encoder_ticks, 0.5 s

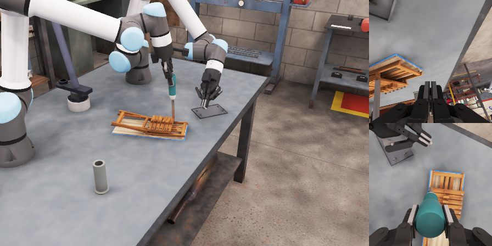R joints 38 12 99 125 90 12, 462 60 228, 18 14 -97, 44 -90 -5, 34. L joints -4 19 121 144 44 79, 584 149 107, 10 -72 -69, 98 -6 21, 2. Camera 1078 -1068 772, -38 78 -51, 89 45 3
2475,2186,3175,3473,3067,2183,34,2001,2264,3424,3691,2546,2947,2

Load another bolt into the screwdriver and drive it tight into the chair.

2388,2059,3460,3820,2938,2142,0,2002,2264,3424,3691,2547,2948,0
